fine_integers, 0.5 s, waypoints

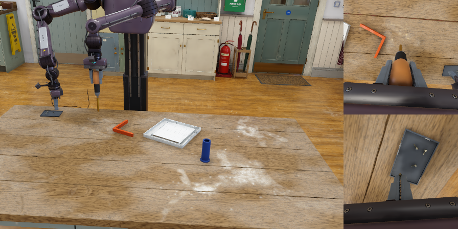R 307 -418 51, 3 1 -100, -87 -49 -3, 2. L 455 -119 286, 0 0 -100, 0 -100 0, 35. Base. Camera 2054 354 862, -91 -4 -42, -6 100 4
30676,-41821,5141,-26957,15766,-304,180,45542,-11865,28637,31413,11,22,3489,0,0,0

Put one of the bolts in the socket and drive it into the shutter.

35843,-38718,7145,-28990,6397,-3237,0,45502,-11814,28737,31406,14,29,2480,1,8,-3
